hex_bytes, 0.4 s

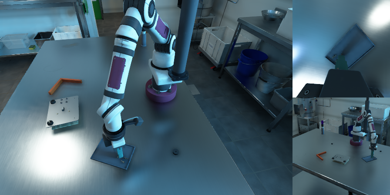R -97 566 295, 0 100 0, -37 0 93, 0. Camera 588, 0 68 73, 100 0 0

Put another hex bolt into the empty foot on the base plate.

86D80280B800800800FFD
